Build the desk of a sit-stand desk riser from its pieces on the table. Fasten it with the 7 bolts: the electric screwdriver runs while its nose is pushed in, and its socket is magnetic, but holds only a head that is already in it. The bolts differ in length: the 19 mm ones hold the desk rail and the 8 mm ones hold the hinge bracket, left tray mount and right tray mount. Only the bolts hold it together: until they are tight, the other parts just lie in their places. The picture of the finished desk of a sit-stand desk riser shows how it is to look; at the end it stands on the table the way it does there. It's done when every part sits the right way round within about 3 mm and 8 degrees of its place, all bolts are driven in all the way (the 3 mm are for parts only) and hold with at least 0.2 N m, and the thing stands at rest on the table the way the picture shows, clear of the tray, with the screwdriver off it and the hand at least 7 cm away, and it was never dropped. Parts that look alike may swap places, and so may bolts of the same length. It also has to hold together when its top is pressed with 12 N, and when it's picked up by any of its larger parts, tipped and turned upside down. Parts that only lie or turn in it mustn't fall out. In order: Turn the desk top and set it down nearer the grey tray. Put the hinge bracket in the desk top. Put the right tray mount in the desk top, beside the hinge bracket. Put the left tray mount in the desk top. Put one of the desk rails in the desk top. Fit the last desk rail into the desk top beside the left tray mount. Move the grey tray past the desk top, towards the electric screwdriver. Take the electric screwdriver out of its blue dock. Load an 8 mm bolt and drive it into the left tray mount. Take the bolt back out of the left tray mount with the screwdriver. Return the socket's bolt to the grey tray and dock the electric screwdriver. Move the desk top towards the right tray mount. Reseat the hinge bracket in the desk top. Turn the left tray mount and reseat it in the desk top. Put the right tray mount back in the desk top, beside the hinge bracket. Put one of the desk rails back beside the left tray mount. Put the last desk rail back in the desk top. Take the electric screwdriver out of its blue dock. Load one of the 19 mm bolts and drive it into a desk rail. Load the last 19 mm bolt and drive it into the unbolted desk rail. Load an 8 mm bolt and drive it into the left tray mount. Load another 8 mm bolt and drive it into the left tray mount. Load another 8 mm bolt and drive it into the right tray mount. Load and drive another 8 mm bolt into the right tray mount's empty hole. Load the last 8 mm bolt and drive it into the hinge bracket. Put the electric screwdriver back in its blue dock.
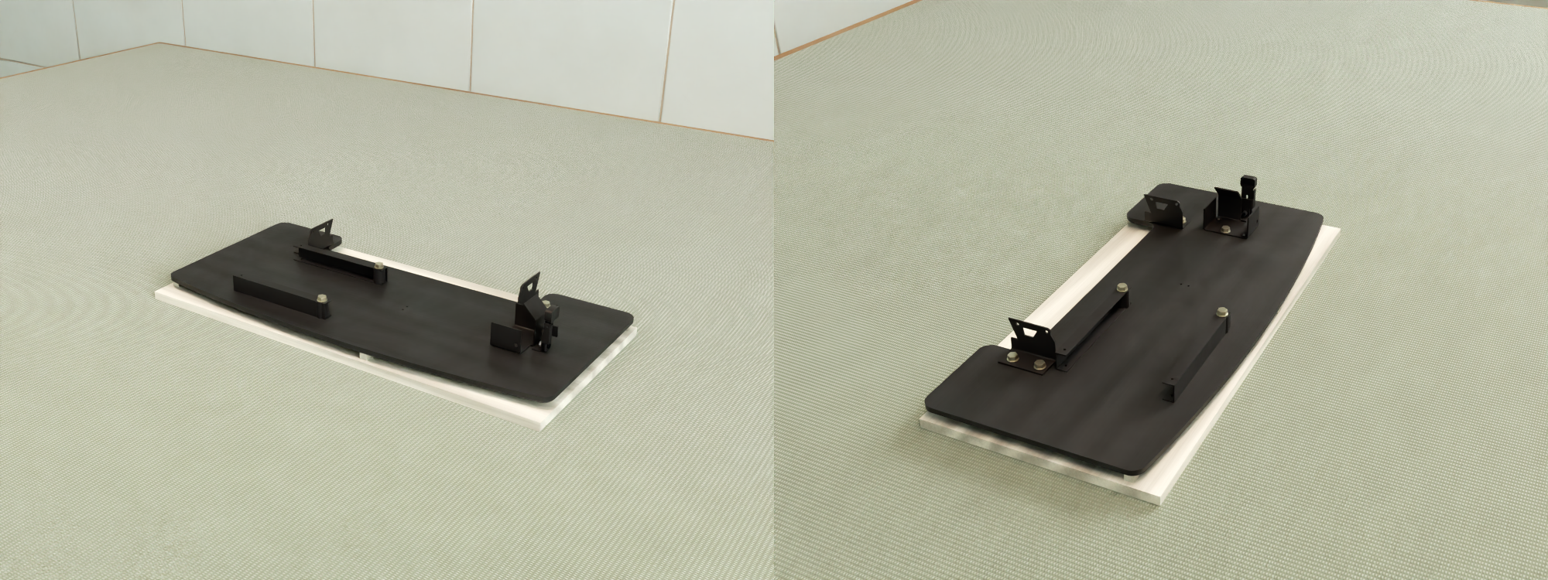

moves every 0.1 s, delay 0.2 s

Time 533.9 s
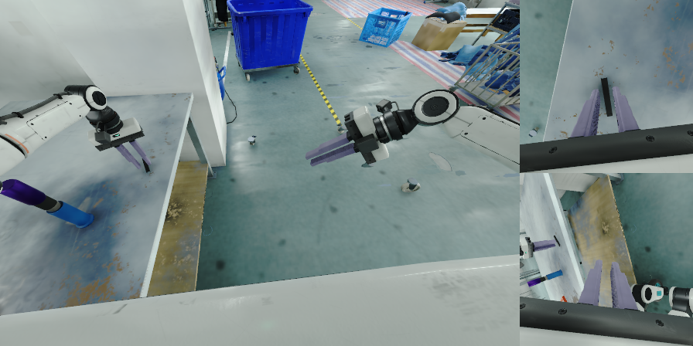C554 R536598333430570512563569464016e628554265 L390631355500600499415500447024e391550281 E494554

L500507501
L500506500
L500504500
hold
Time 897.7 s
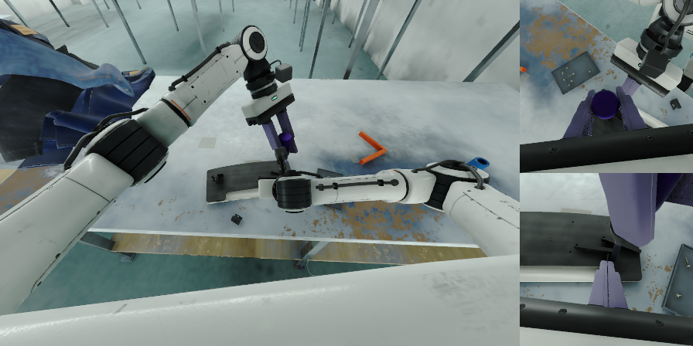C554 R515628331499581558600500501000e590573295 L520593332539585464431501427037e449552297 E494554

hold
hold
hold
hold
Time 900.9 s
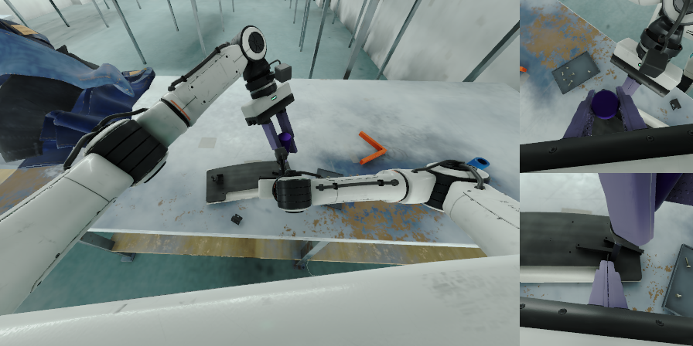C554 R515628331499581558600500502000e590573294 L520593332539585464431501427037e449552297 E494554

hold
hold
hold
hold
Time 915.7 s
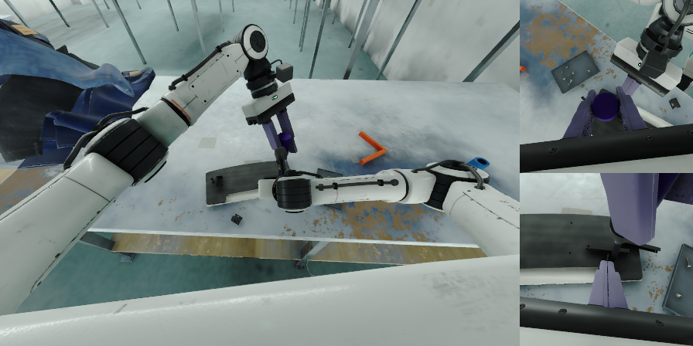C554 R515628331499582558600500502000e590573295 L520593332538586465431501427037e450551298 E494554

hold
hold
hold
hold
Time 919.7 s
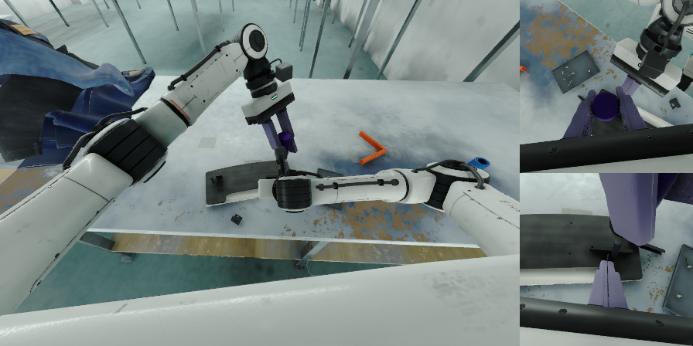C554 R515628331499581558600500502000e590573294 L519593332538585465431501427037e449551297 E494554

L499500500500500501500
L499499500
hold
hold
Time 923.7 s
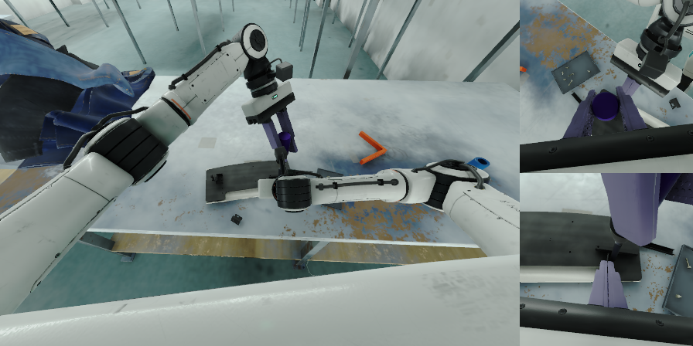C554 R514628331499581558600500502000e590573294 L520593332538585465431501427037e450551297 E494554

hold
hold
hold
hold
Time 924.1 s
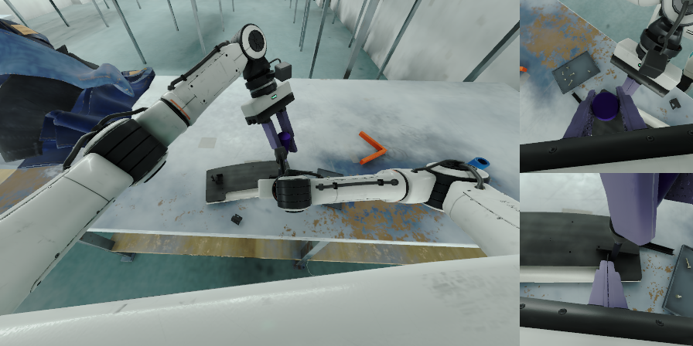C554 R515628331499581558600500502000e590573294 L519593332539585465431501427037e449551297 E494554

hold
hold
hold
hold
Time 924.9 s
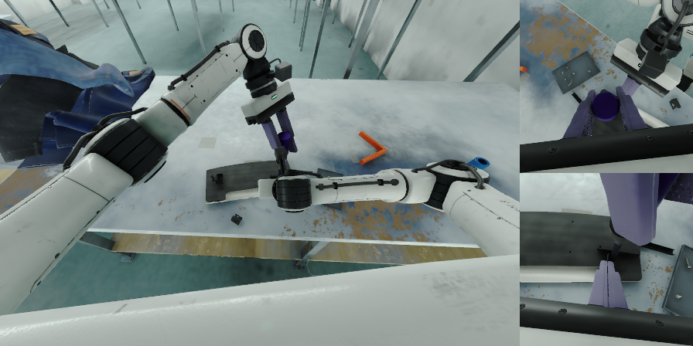C554 R515628331499581558600500502000e590573294 L520593332539585465431501427037e449551297 E494554

hold
hold
hold
hold
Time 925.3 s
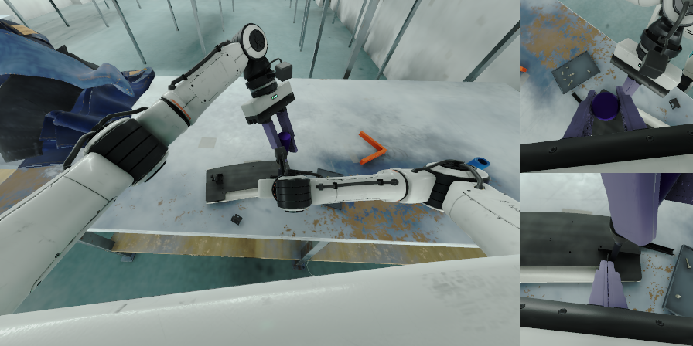C554 R514628331499581558600500502000e590573294 L519593332539585465431501427037e449551297 E494554

hold
hold
hold
hold
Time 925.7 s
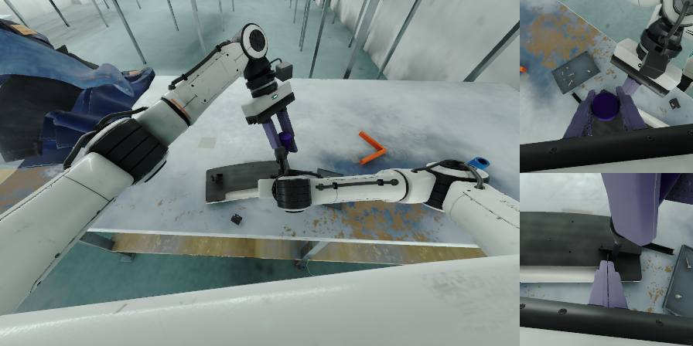C554 R514628331499581558600500502000e590573294 L520593332539585464431501427037e449551297 E494554

hold
hold
hold
hold
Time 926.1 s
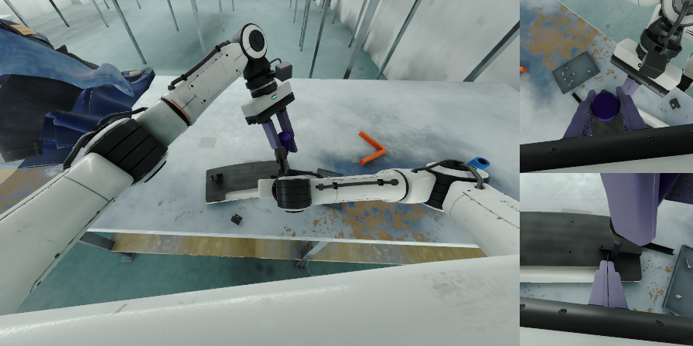C554 R514628331499581558600500502000e590573294 L520593332538585464431501427037e449551297 E494554

hold
hold
hold
hold
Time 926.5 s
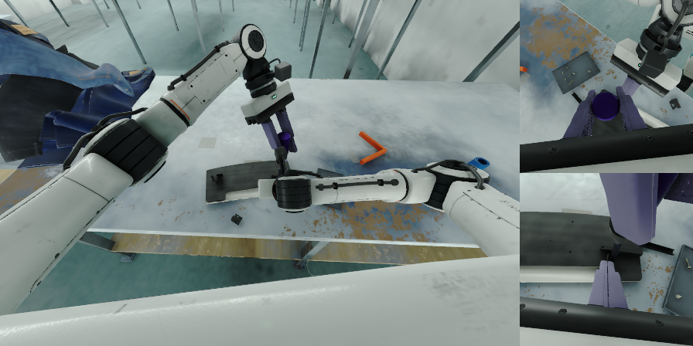C554 R515628331499581558600500502000e590573294 L519593332539585464431501427037e449551297 E494554

hold
hold
hold
hold
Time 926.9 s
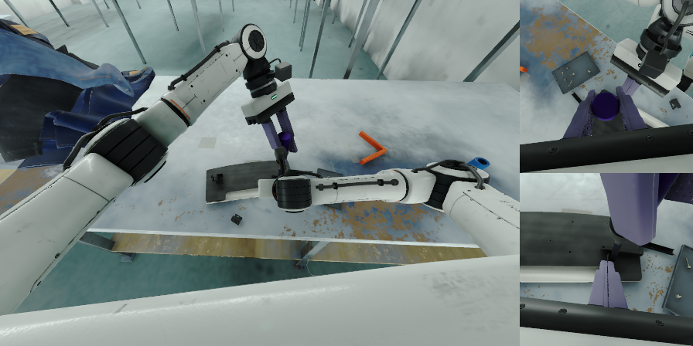C554 R515628331499581558600500502000e590573294 L519593332539585464431501427037e449551297 E494554

hold
hold
hold
hold
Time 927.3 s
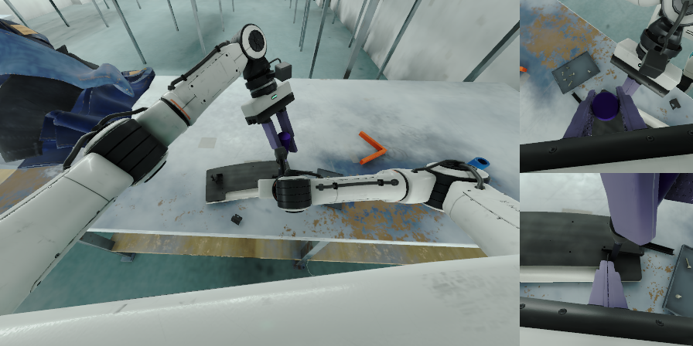C554 R515628331499581558600500502000e590573294 L520593332539585464431501427037e449551297 E494554

hold
hold
L499500500501500502500
hold
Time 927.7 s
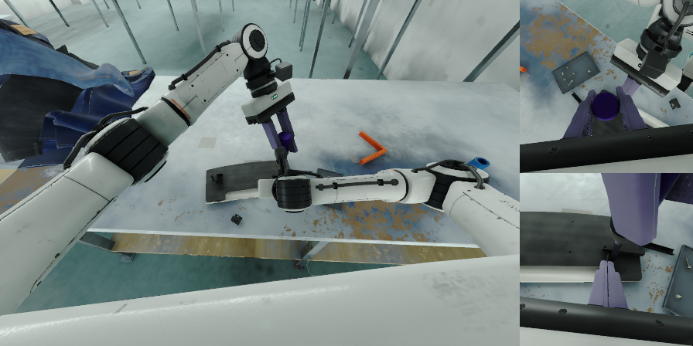C554 R514628331499581558600500502000e590573294 L520593332539585464431501427037e449551297 E494554

L499500501
hold
hold
L500500500501500503500
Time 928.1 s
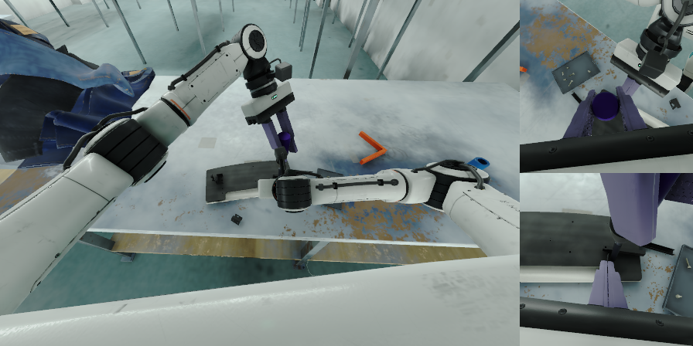C554 R514628331499581558600500502000e590573294 L520593332539585465431501427037e449551297 E494554

hold
L499500501
hold
hold
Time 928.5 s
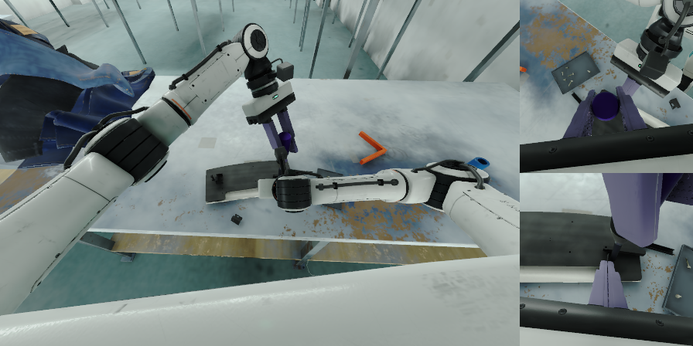C554 R514628331499581558600500502000e590573294 L520593332538586465431501428037e450551297 E494554

hold
hold
hold
hold
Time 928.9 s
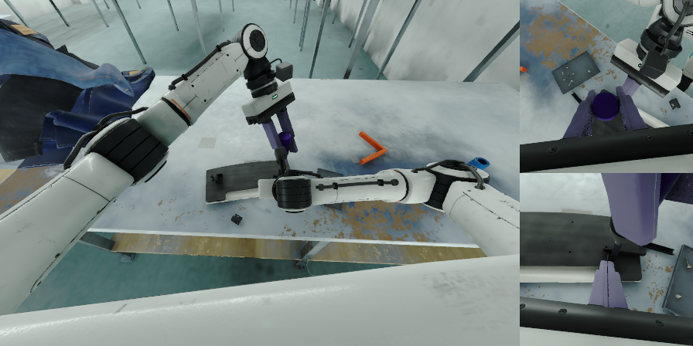C554 R515628331499581558600500502000e590573294 L520593332538585465431501427037e450551297 E494554

hold
hold
hold
hold
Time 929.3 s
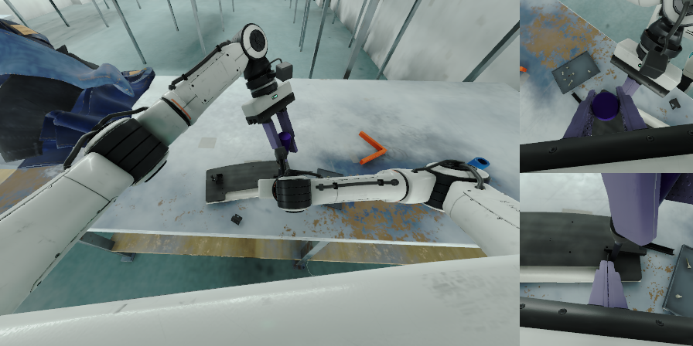C554 R515628331499581558600500502000e590573294 L520593332538585465431501428037e450551297 E494554

hold
hold
hold
hold
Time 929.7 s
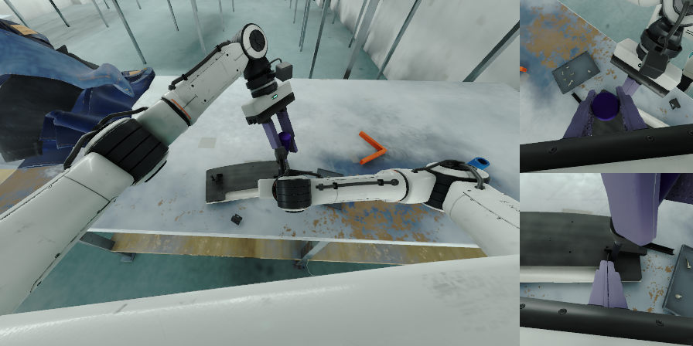C554 R515628331499581558600500502000e590573294 L520593332538585464431501427037e450551297 E494554

hold
hold
hold
hold
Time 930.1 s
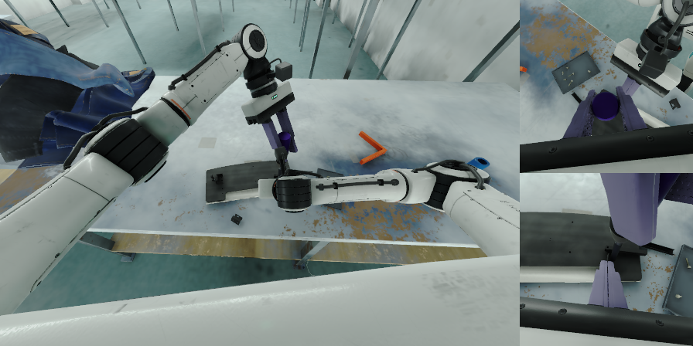C554 R515628331499581558600500502000e590573294 L520593332539585465431501427037e450551297 E494554

hold
hold
hold
hold
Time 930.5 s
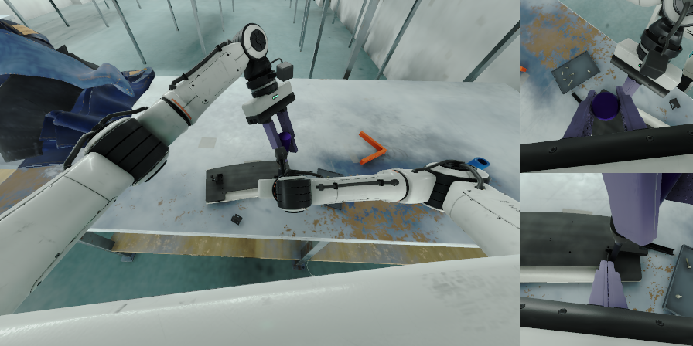C554 R514628331499581558600500502000e590573294 L520593332538585465431500428037e450551297 E494554

hold
hold
hold
hold
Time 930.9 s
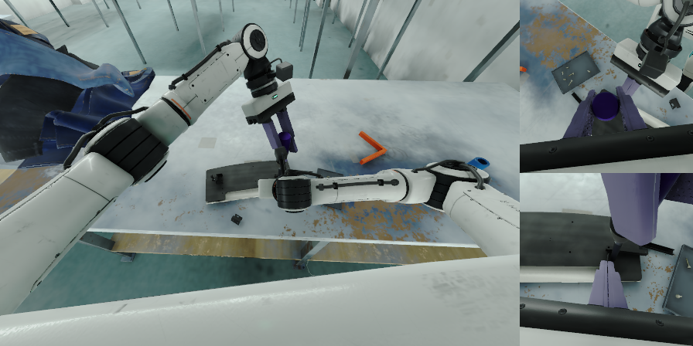C554 R514628331499581558600500502000e590573294 L520593332538585465431501427037e450551297 E494554

hold
hold
hold
hold
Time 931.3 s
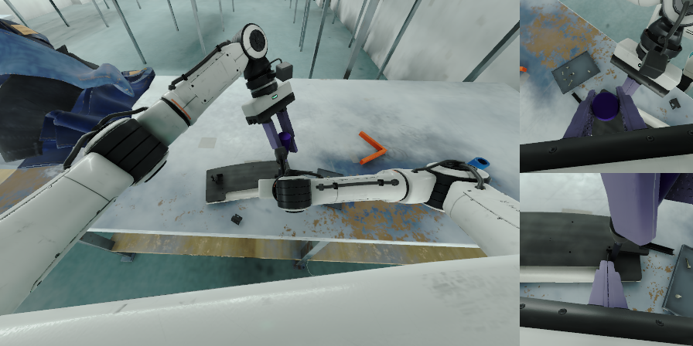C554 R515628331499581558600500502000e590573294 L520593332538585465431501428037e450551297 E494554

hold
hold
hold
hold
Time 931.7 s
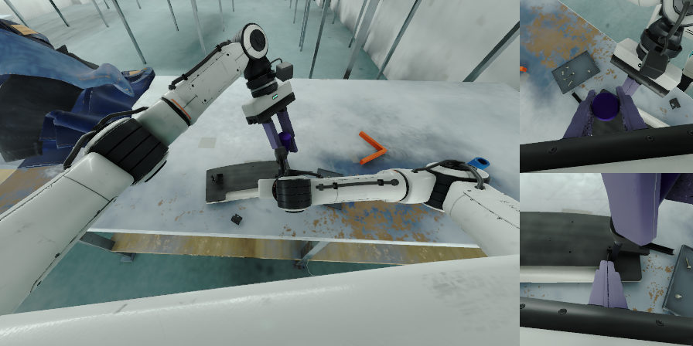C554 R515628331499581558600500502000e590573294 L520593332538585465431501427037e450551297 E494554

hold
hold
hold
hold
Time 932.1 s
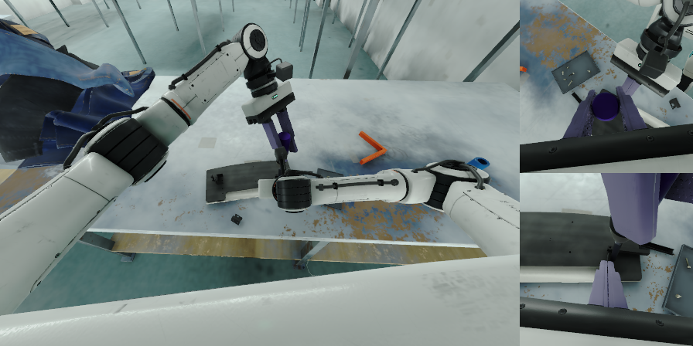C554 R515628331499581558600500502000e590573294 L520593332538585465431501427037e450551297 E494554

hold
hold
hold
hold
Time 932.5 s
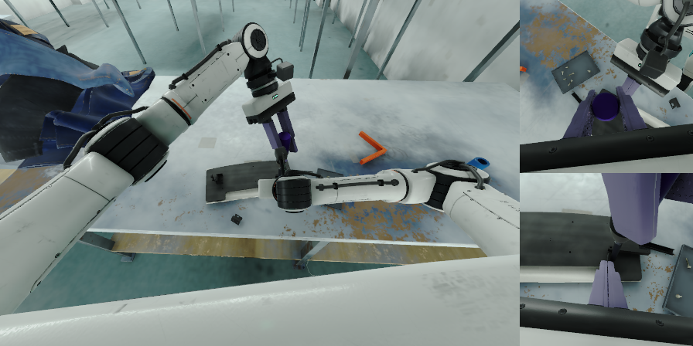C554 R515628331499581558600500502000e590573294 L520593332538586465431501427036e450551297 E494554

hold
hold
hold
hold
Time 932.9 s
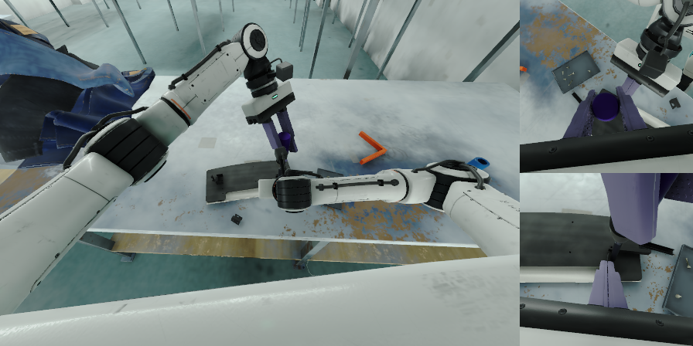C554 R515628331499581558600500502000e590573294 L520593332538586465431501427037e450551297 E494554

hold
hold
hold
hold
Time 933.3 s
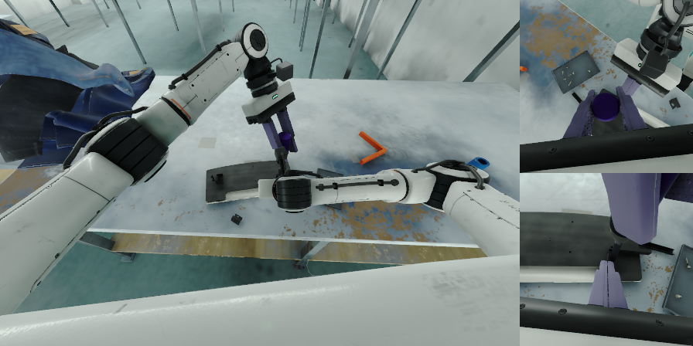C554 R515628331499581558600500502000e590573294 L520593332538586465431501427037e450551297 E494554

hold
hold
hold
hold
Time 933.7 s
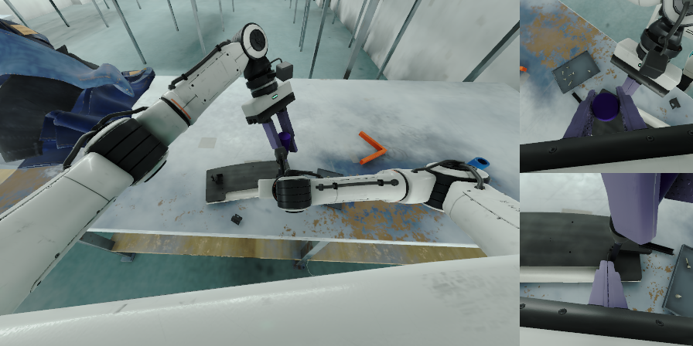C554 R515628331499581558600500502000e590573294 L520593332538585465431501427037e450551297 E494554

hold
hold
hold
hold
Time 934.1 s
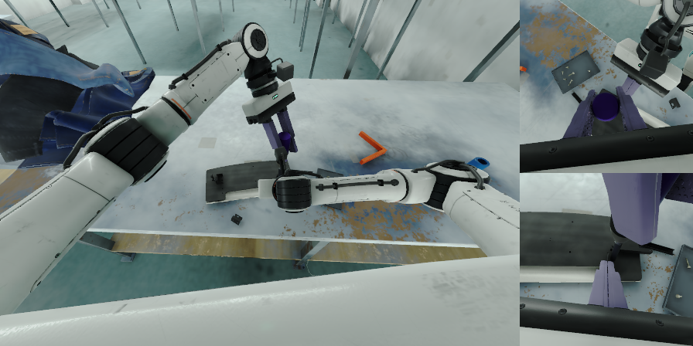C554 R515628331499581558600500502000e590573294 L520593332538586465431501427037e450551297 E494554

hold
hold
hold
hold
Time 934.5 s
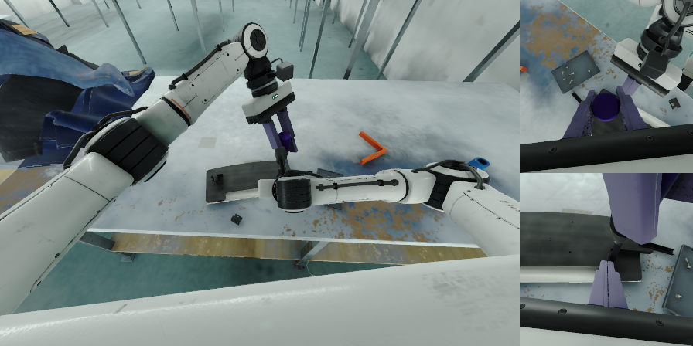C554 R515628331499581558600500502000e590573294 L520593332538586465431501427037e450551297 E494554

hold
hold
hold
hold
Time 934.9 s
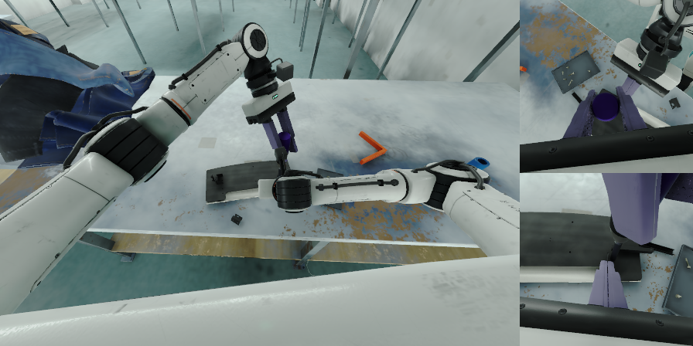C554 R515628331499581558600500502000e590573294 L520593332538586465431501427036e450551297 E494554

hold
hold
hold
hold
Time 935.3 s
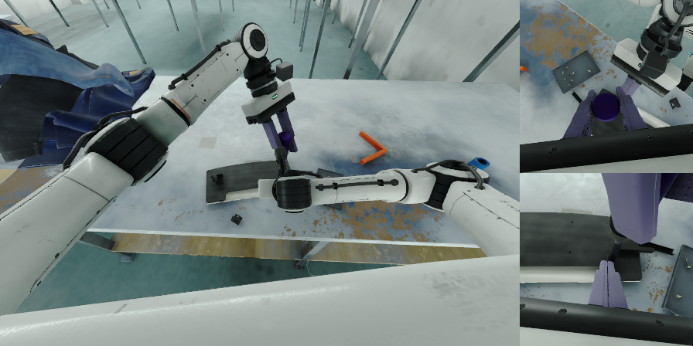C554 R515628331499581558600500502000e590573294 L520593332538586465431501427037e450551297 E494554

hold
hold
hold
hold
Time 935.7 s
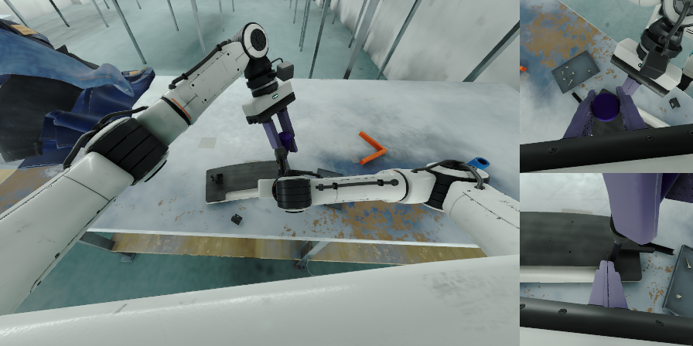C554 R515628331499581558600500502000e590573294 L520593332538586465431501428037e450551297 E494554

L499500500500500502490
L500500500500500502490
L500500500500500502490
L499500500500500501490
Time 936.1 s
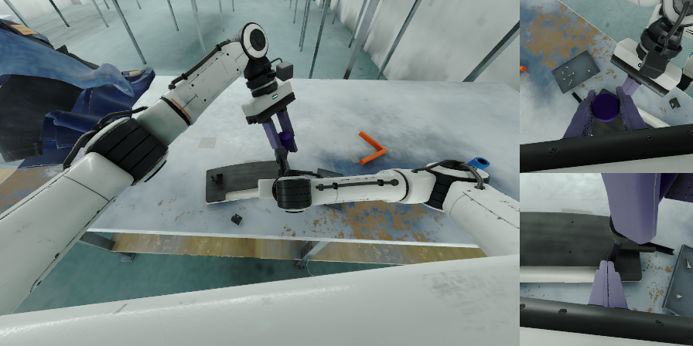C554 R515628331499581558600500502000e590573294 L520593332538586465431501427037e450551297 E494554

hold
hold
hold
hold
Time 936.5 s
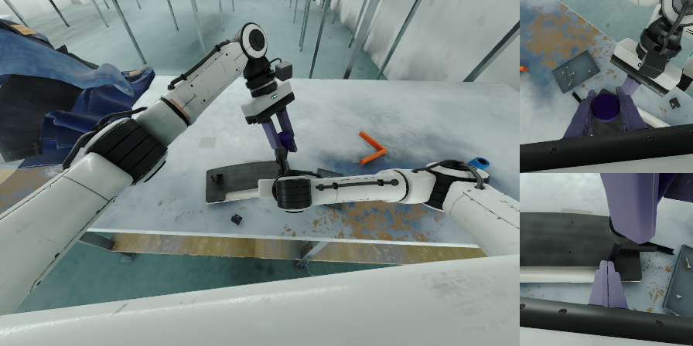C554 R515628331499581558600500502000e590573294 L519593332538585465431501427037e449551297 E494554

hold
L500501500500500502500
hold
hold
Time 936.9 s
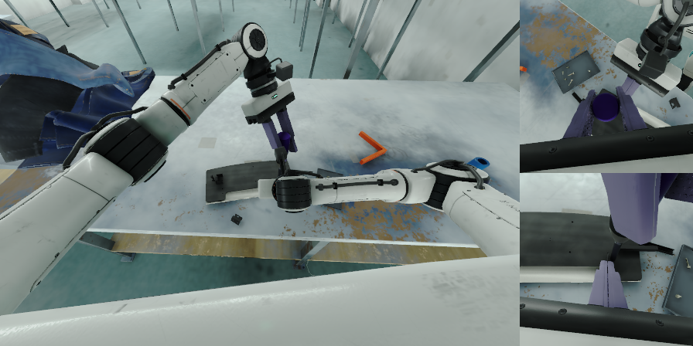C554 R515628331499581558600500502000e590573294 L519593332538586465431501427037e449551297 E494554

hold
hold
hold
hold
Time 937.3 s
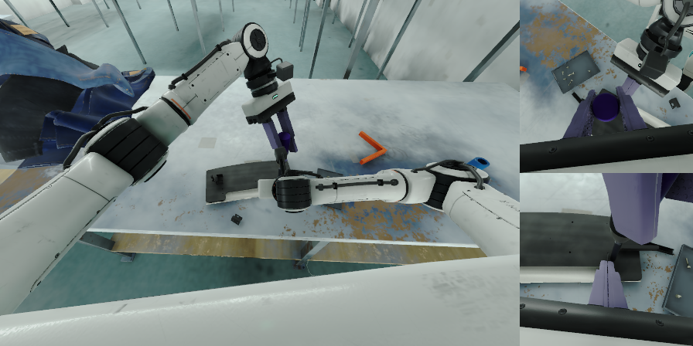C554 R515628331499581558600500502000e590573295 L520593332538586465431501427037e450551297 E494554

hold
hold
hold
hold
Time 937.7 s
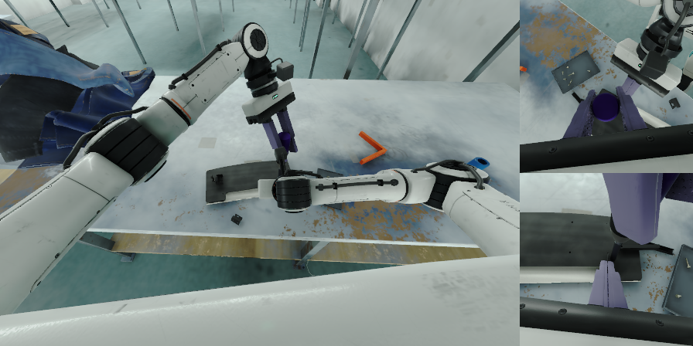C554 R515628331499581558600500502000e590573294 L520593332538586465431501427037e450551297 E494554

hold
hold
hold
hold
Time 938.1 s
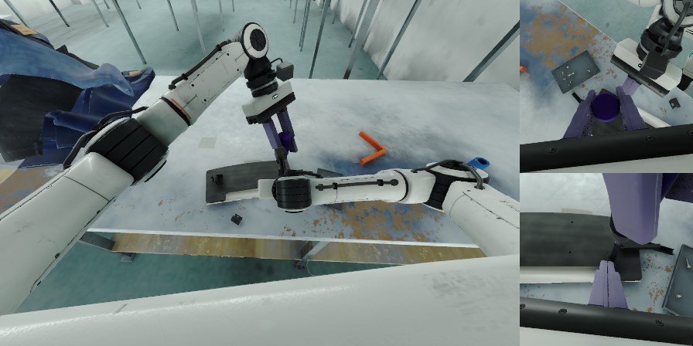C554 R515628331499581558600500502000e590573295 L520593332538586465431501427037e450551297 E494554

hold
hold
hold
hold
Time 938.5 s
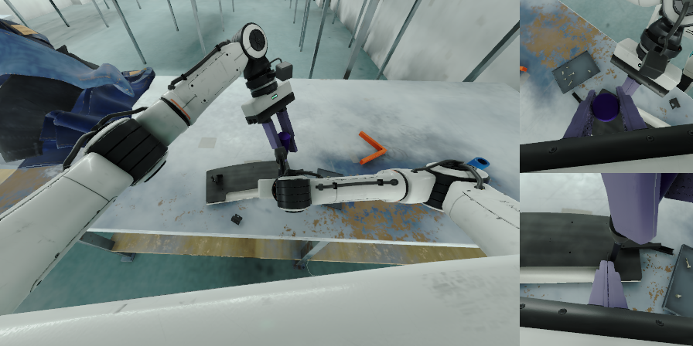C554 R515628331499581558600500502000e590573295 L520593332538585465431501427037e449551298 E494554

hold
hold
hold
hold
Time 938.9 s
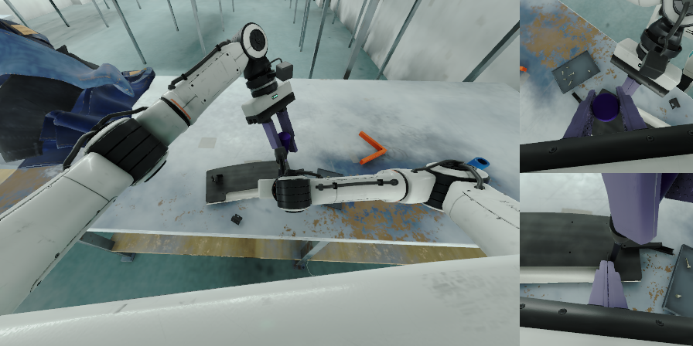C554 R515628331499581558600500502000e590573295 L520593332538586465431501427037e449551297 E494554

hold
hold
hold
hold
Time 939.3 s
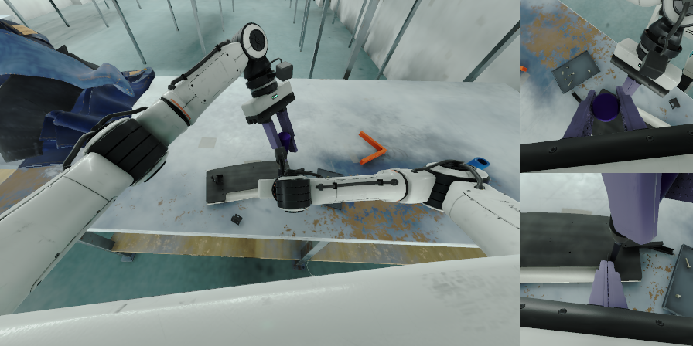C554 R515628331499581558600500502000e590573295 L520593332538586465431501427037e449551297 E494554

hold
hold
hold
hold
